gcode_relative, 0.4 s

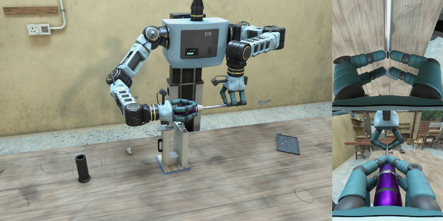R 521 -160 275, 2 100 1, 100 -2 0, 0, tips 19 -6 129, 19 6 131, -19 12 130, -19 -13 131. L 521 -2 265, 0 1 -100, -100 1 0, 4, tips 19 10 108, 19 -10 109, -19 -11 109, -19 11 109. Base. Camera 1327 -441 709, -87 19 -46, 22 98 0

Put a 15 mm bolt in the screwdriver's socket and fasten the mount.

T1 G91 G1 X-1.1 Y-13.8 Z2.6 A-1.8 B-0.3 C0.1 S0.0
T2 G91 G1 X0.0 Y0.0 Z0.0 A0.0 B0.0 C0.0 S4.2
